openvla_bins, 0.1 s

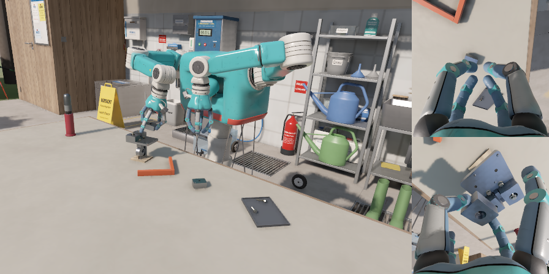R -220 -50 1166, -31 86 41, -90 -40 16, 40, tips 0 -27 123, 75 0 122, 0 26 123, -76 0 122. L -25 -26 1007, -6 95 31, 12 -31 94, 17, tips 0 15 123, 15 0 123, 0 -15 123, -15 0 123. Base. Camera 470, 6 -95 -31

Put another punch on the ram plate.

128 134 130 128 129 129 51 128 128 128 128 128 128 128 128 128 128 128 128 128 128 128 128 128 128 35 128 128 128 128 128 128 128 128 128 128 128 128 128 128 128
